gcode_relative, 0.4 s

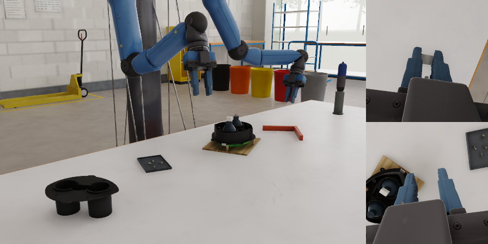R 484 -179 206, 35 -19 -92, -35 -93 6, 32. L 340 522 65, 12 -48 -87, -98 -18 -4, 17. Base. Camera 1272 -910 389, -75 62 -25, 64 77 -1

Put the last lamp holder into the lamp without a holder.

T2 G91 G1 X19.6 Y-76.4 Z4.8 A2.6 B3.0 C21.4 S0.0
